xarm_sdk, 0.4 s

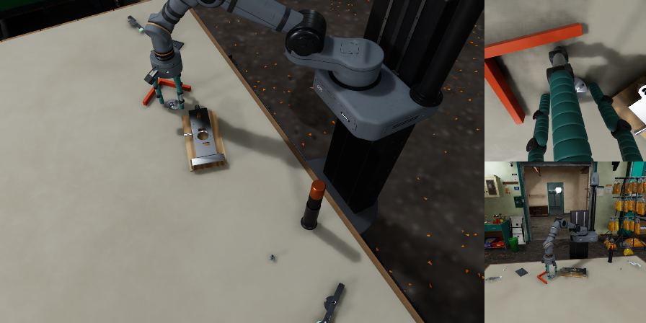R 525 -377 14, 0 1 -100, -96 29 0, 77. Base. Camera 742 654 1025, -25 -53 -81, -90 44 -2
arm.set_servo_cartesian([524.6, -376.8, 13.6, -179.9, 0.4, -106.7])
arm.set_gripper_position(513)
base.move(0.0, 0.0, 0.0)

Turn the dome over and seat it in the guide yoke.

arm.set_servo_cartesian([526.2, -374.3, 14.3, -179.9, 0.3, -106.6])
arm.set_gripper_position(532)
base.move(0.0, 0.1, 0.0)
